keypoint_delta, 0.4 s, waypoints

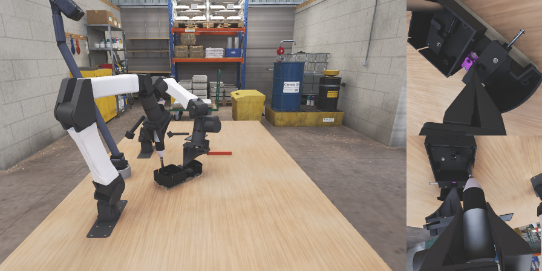R -183 313 944, 20 87 45, -89 -3 45, 36. L -83 436 1007, -16 91 -39, 35 42 84, 0. Camera 498, 0 30 96, 100 1 0

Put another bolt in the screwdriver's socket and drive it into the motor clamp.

R506497510487506496505506488 L500500500500500500500500500
